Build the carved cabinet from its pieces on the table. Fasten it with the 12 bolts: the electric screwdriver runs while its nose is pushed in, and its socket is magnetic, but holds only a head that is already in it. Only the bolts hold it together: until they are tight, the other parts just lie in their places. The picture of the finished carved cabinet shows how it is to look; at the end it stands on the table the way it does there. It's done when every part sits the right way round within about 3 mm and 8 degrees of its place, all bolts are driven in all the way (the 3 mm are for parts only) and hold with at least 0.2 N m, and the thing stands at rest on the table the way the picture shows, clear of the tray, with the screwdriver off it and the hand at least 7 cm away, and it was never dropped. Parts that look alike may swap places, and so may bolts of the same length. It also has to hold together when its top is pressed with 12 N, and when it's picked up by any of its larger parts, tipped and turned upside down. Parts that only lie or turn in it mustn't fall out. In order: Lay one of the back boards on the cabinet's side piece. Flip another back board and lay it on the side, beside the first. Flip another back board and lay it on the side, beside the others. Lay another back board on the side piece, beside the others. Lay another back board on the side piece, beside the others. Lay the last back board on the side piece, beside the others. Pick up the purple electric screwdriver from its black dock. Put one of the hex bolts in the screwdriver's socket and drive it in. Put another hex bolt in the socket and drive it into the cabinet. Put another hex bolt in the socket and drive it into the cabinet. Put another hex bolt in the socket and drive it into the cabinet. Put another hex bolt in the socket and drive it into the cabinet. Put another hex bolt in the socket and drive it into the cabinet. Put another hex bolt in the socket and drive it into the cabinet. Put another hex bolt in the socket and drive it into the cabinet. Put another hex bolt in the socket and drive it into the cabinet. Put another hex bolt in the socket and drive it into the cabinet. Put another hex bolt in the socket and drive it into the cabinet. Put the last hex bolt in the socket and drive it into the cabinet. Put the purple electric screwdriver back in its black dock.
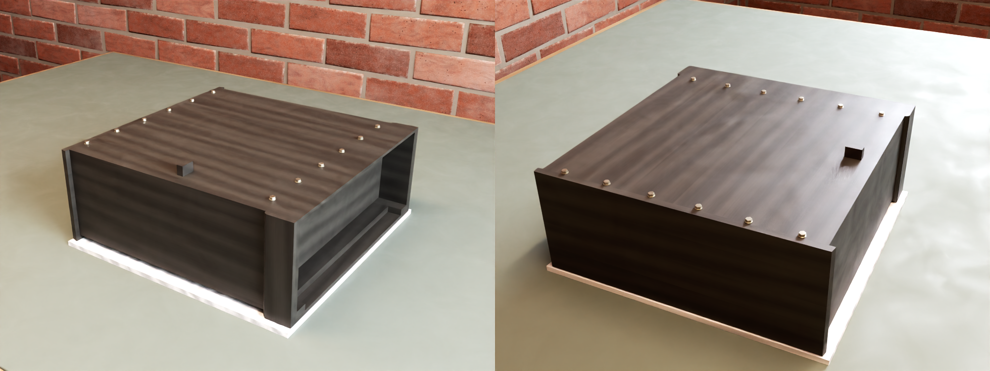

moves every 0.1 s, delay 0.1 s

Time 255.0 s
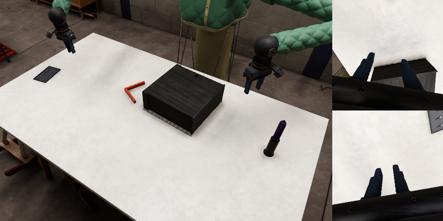C546 R359711568512599494419513557023e379616690 L595686451499600501413500451054e710628506

R466514496503528497493 L533499459499480500504
R466515497503528497500e497503473 L533501459500480500500
R467515498503528497500 L532502459500480500500e495500495
R467515498503528496500 L528504463499483500497
R468516498503528496500 L525505469499487499500
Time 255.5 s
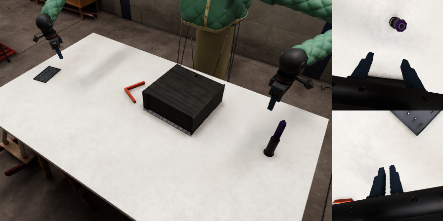C546 R341719566515599492458513590010e377618680 L612686429499600501435500424058e712629508

R468519498504528496500 L519510477499493499500
R468517497504527496503 L512510485
R469516497504527496503 L506506493
R468516498504528496503
R468516498504527496496
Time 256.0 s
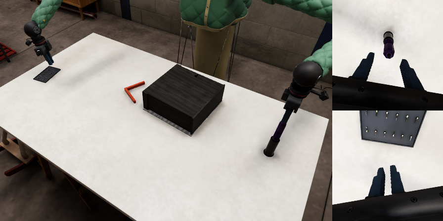C546 R324728564519598491507508599013e376623668 L621691417500600500445500416055e711629507

R467519499504525497500 L500498502
R470522498503517498500
R472524498502511499500
R480521498501505500500
R488516499
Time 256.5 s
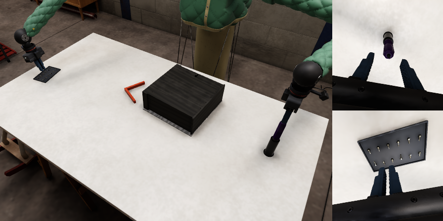C546 R308739563522597489542501591008e378633652 L621691417500600500445500416055e711629507

R495508500
hold
hold
R502498501500500500500
hold
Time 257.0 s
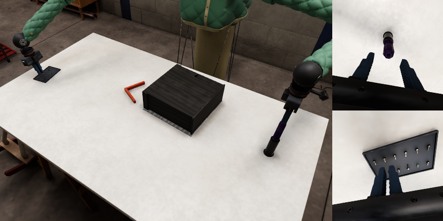C546 R304744562521597489544500590008e379637647 L621691417500600500445500417055e711629507

hold
hold
hold
hold
hold
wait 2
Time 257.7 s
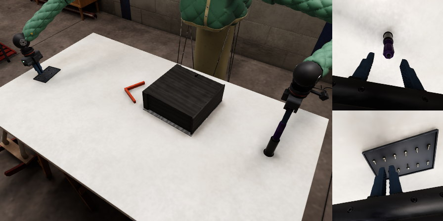C546 R305744562521597489544500590008e379637647 L621691417500600500445500417055e711629507

hold
hold
hold
hold
R500498501
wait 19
R501500501500501500500 L500501501500499501497
R500505500500504500500 L500509501500498501507
R499510499500505500500 L500518500
R499513499500504500500 L499526500500499501500
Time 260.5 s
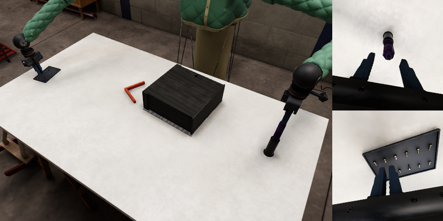C546 R304746562521597489547500588008e379638646 L621693417499600500446499416052e711629507

R499512501 L499530500501499501500
R500508502 L500532500
R500502502 L502529500
R501500501 L502524501499500500503
R501500501 L501519502499500500492
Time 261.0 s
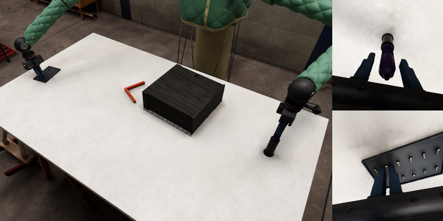C546 R304750561521597488549500587008e380642644 L621709417498600501447500415052e710632506

R501500501 L500514502
L500510501
L500505501
hold
L500498501
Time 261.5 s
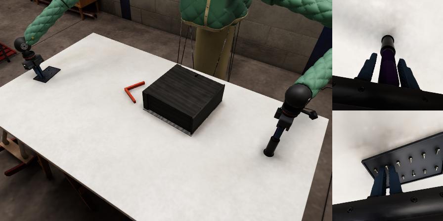C546 R304750561521597488549500587008e380642643 L621715417498600500447499415044e709634505

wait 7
R501500501500500500492 L500498501500500500486
hold
hold
hold
hold
hold
L500498501500500500488
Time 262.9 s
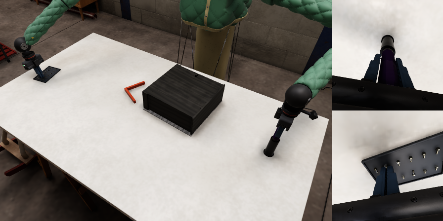C546 R304750561521597488549500587002e380642643 L621715417498600500447499415030e709634505

hold
hold
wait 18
R502499501 L500496502
R509492500 L500488502
R517485498499498500500 L500476501
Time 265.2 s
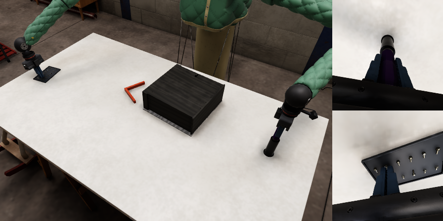C546 R304750561521597489549500587002e380642643 L621715417498600500447499415027e709634505

R526479496497493499500 L501464502
R534479494494488498500 L501457503
R540481493491481498500 L500453502
R543484492489476497500 L499452501
R544485491488474497500 L495455504e494493493
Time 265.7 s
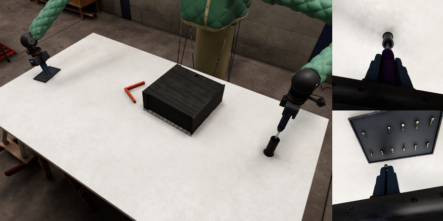C546 R320741558525596484530508595002e377634656 L621696417498600500447499415027e711631507

R546485489487474497500 L487458508
R547485489486474498500 L472465517
R547487489485474498500e500502508 L461474525
R546487490484474499500 L454481529
R545488490484474499500 L454486529
